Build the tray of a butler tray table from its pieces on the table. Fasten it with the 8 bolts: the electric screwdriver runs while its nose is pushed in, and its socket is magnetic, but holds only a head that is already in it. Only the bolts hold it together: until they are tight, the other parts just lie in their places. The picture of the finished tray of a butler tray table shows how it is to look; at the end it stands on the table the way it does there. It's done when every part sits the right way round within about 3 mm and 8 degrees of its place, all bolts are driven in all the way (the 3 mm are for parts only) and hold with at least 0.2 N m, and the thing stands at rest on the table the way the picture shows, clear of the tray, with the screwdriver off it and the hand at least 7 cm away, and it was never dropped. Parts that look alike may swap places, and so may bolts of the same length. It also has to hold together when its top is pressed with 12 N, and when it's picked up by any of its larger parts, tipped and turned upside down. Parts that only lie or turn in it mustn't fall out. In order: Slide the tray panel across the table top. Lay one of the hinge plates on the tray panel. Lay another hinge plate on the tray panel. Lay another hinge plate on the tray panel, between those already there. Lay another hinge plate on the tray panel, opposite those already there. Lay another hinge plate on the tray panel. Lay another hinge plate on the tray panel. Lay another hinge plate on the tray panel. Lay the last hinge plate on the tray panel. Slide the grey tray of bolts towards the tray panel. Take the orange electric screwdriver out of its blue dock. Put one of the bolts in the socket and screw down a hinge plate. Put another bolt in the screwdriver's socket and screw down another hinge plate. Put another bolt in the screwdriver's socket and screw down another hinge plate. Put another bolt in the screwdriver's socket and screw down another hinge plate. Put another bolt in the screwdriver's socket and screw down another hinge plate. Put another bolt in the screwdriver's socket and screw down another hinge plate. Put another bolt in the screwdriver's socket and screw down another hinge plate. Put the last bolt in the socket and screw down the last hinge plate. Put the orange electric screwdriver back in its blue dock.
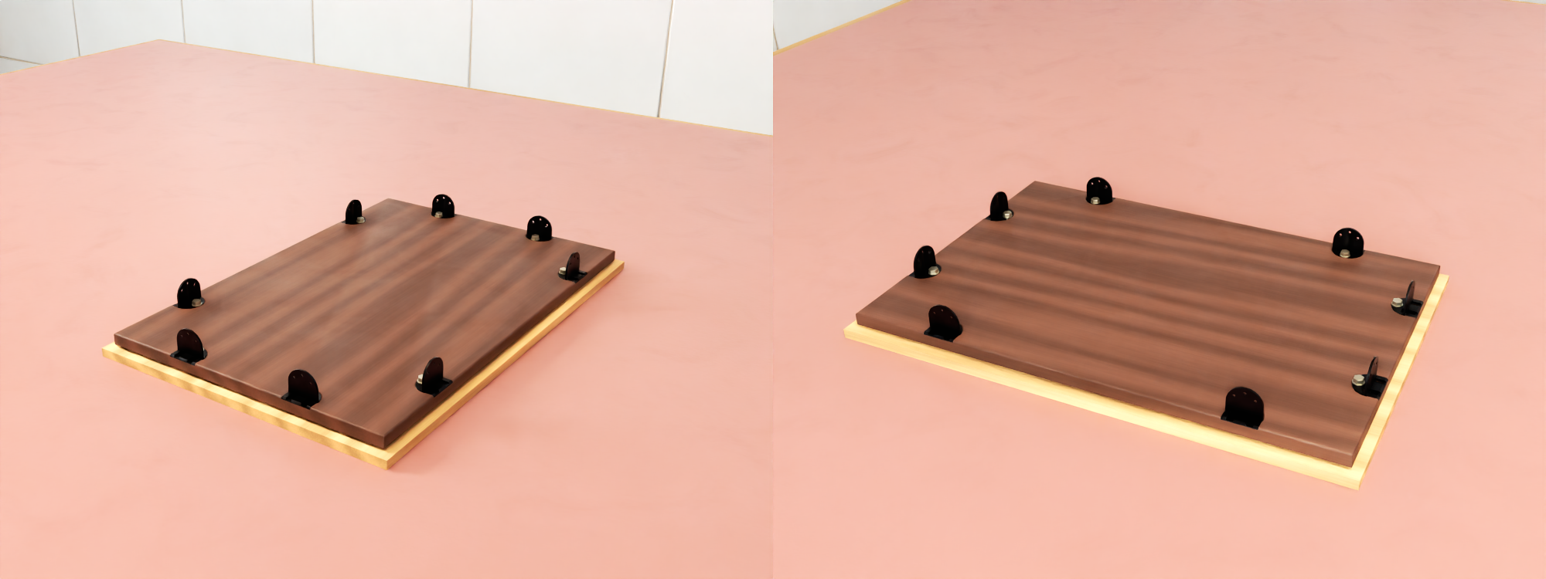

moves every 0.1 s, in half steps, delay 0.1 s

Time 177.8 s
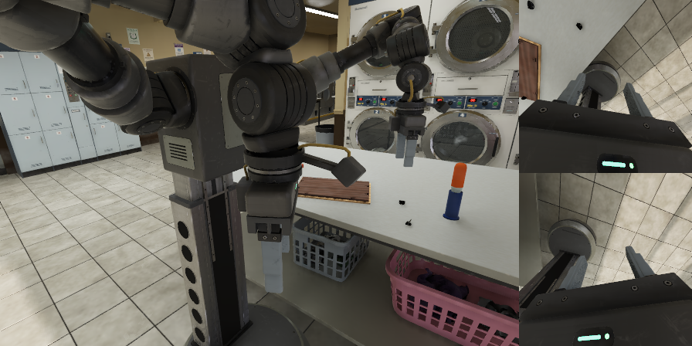C519 R506560325500600500480500402070e454471299 L599559430500600500480500402070e616469485

L496498499 B551500493
B540500494
R498498502 L497498505 B524500496
R501496504 L496496511500498500500
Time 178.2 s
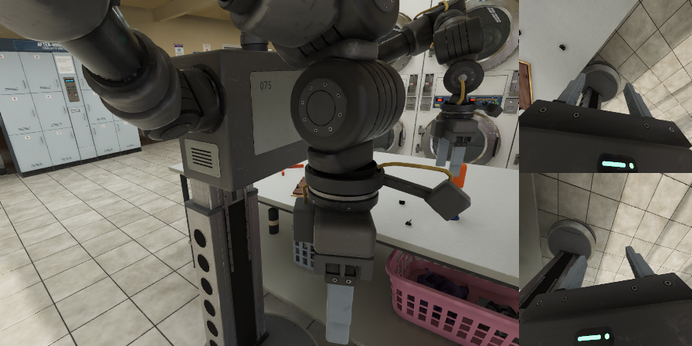C519 R519561309499600500478500403070e466471286 L615560412499600500477500403070e632469467

R502496508500498498500 L495496515
R502496510 L495496515
L500498508
R505502497 L504502499500498500500
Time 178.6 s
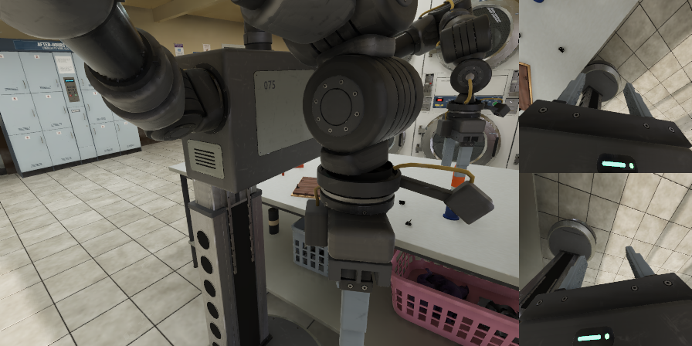C519 R521560309500600500478500402070e469471284 L615559412499600500478500403070e635469466

L503502497
hold
hold
L498498500
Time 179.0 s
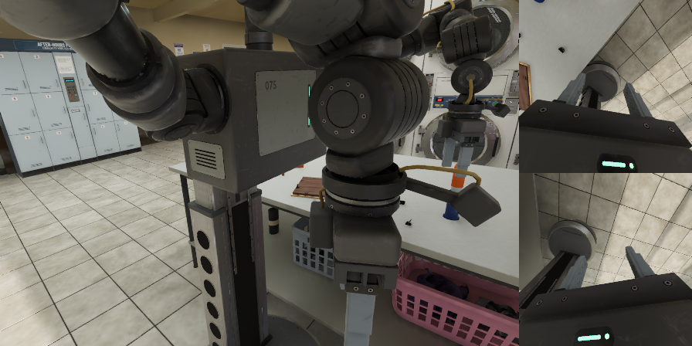C519 R522560308500600500478500402070e469471284 L616560412499600500479500402070e635469467

hold
hold
L500500500
B500500502
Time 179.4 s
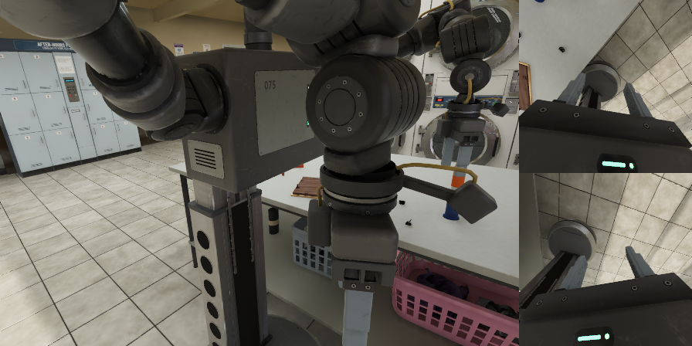C519 R522560308500600500478500402070e469471284 L616559412499600500479500402070e634469467

R505498503 L500500508500498500500 B500500507
R513500505500496500500 L502500516500496500500 B500500515
R526500507500494500500 L506500525500494500500 B500500524
R533500511500492500500 L507500533500494500500 B500500532
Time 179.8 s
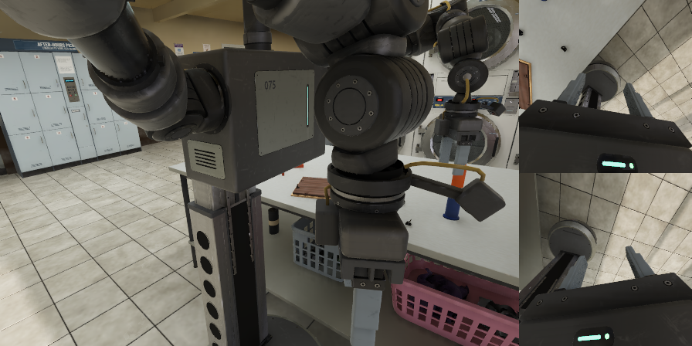C519 R525560309500600500481500402070e473471284 L616559416500600500482500402070e634470471

R534498513500492500500 L504500536500494500500 B500500539
R530498514500492500500 L500500535500492500500 B500500546
R527500512500494500500 L499500531500492500500 B500500552
R525500513500494500500 L498500529500494500500 B500500558
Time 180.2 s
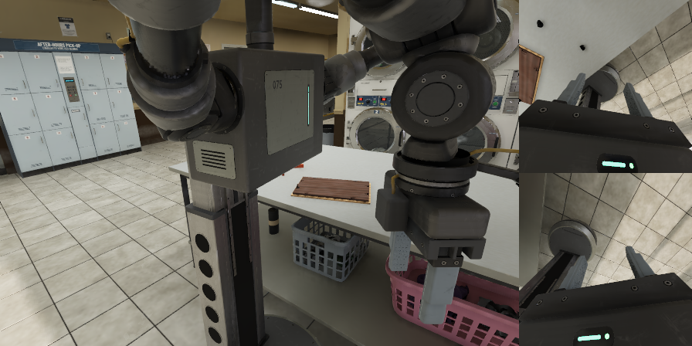C519 R547560318500600500500500400070e503471286 L617559439500600500500500400070e625471500

R523500513500494500500 L498500527500494500500 B500500564
R522498516500494500500 L496500528500494500500 B500500570
R520498516500494500500 L493500526500494500500 B500500574
R516498515 L493500522500496500500 B500500577
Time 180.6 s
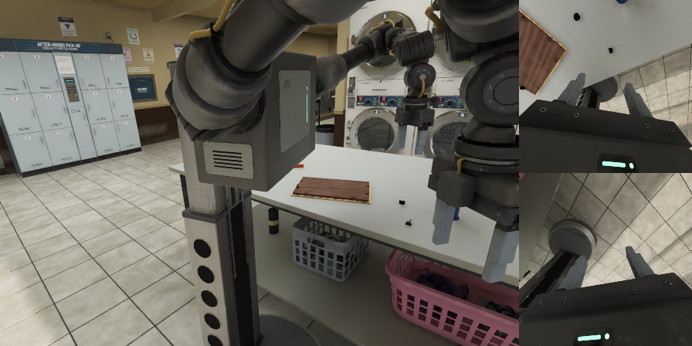C519 R569560331500600500520500402070e527470291 L613559464500600500520500402070e612472523

R513500513500496498500 L494500518500496500500 B500500581
R511500512500496498500 L493500514500496500500 B500500582
R508500510 L492498512 B500500586
R506500509500498500500 L492498510500498500500 B500500587
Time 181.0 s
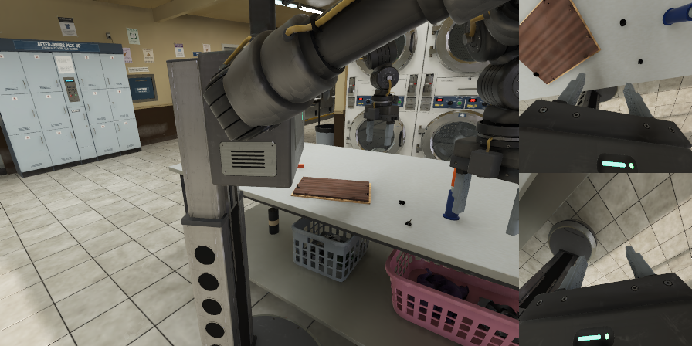C519 R592560355500600500545500410070e561470306 L600560495500600500545500411070e585473552

R504500507500498500500 L493500508500498500500 B500500588
L495500505 B500500587
L498500500 B500500585
R497500497 L502498498 B500500583
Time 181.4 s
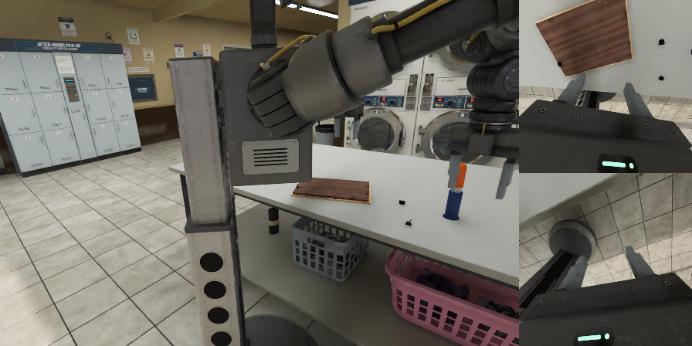C519 R609560385500600500567500425070e591470330 L579560522500600499567500426070e550474573

R496500493 L505498495 B500500582
R498498492500502500500 L505498495500502500500 B500500579
R498498490 L508500492 B500500575
R497500486500504500500 L512500491500504500500 B500500570
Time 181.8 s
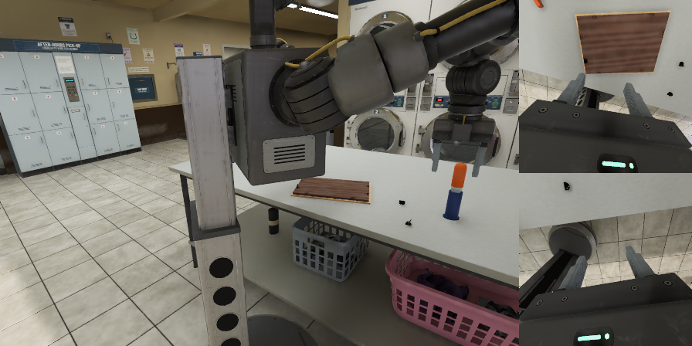C519 R616560413500600500582500443070e612470355 L556559540500600499582500443070e516474583

R498500480500504500500 L516500490500504500500 B500500564
R499500476500506500500 L518498490500504500500 B500500559
R501500475500506500500e495494479 L520500489500504500500 B500500553
R501500475500506500500 L523500491500506500500 B500500546
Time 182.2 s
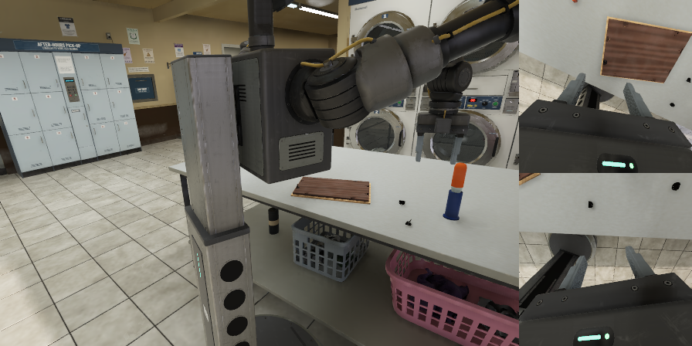C519 R618560434500600500590500457070e624471377 L537559549500600499591500458070e490473584

R500500473500506500500 L525500490500506500500e528486490 B500500539
R501500469500506500500 L528498490500508500500 B500500532
R503500467500506500500 L530498489502508500500 B500500524
R505500466500506500500 L530500487500508500500 B500500516
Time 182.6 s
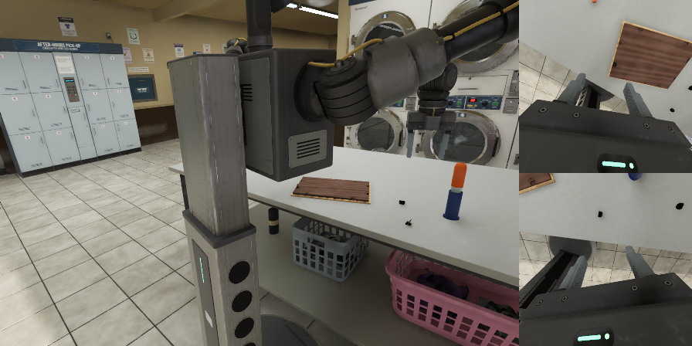C519 R617560444500600500593500464070e630470388 L528559553500600499594500465070e478471581

R505500466500508500500 L532500489500506500500 B500500508
R503500467500508500500 L532500489500506500500
R502500471500506500500 L528500490500506500500
R502500479500504500500 L519498492500506500500
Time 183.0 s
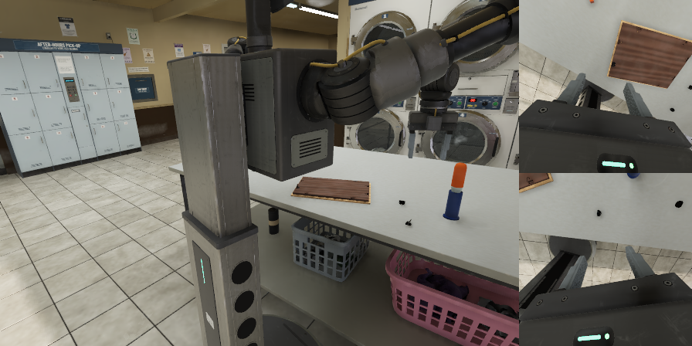C519 R617560441500600500593500462070e631471385 L530560552500600499593500463070e480470580

R502500489 L509498496
R499500496 L504500499
hold
hold
